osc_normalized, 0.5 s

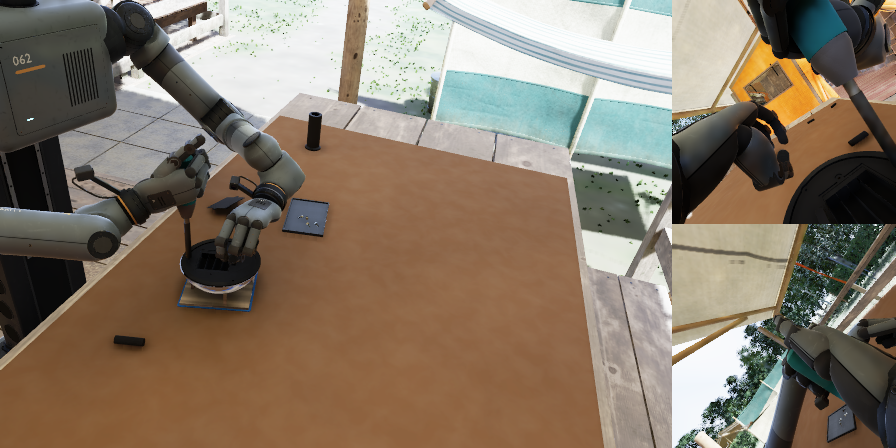R 459 11 1035, -25 92 30, 96 21 17, 0, tips 71 94 78, 24 40 87, 6 34 79, -12 30 73. L 589 -61 879, 10 -64 -76, -23 73 -64, 0, tips 17 -34 107, 25 -59 109, 6 -44 75, -13 -40 67. Base. Camera 1068 -659 1478, -36 76 -55, 87 49 10

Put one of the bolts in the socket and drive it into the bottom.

[0.000, -0.003, -0.043, 0.000, 0.000, 0.000, 1.00, 0.000, 0.000, 0.000, 0.000, 0.000, 0.000, 0.000, 0.000, 0.000, 0.000, 0.000, 0.000, 0.000, 0.000, 0.000, 0.000, 0.000, 0.000, 0.98, 0.000, 0.000, 0.000, 0.000, 0.000, 0.000, 0.000, 0.000, 0.000, 0.000, 0.000, 0.000, 0.000, 0.000, 0.000]
